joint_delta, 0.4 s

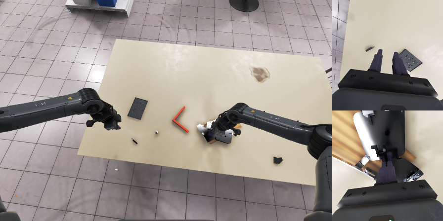R joints 63 46 -109 86 -51 -16 54, 410 -306 38, -1 -1 -100, -96 29 0, 3. L joints 83 47 -118 103 -58 -11 64, 419 272 149, 0 0 -100, 98 17 0, 30. Torso joints 547. Base. Head 0 69. Camera 216 0 894, 36 0 -93, 0 -100 0

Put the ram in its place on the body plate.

R499504501501502500499515 B500500500 E500500
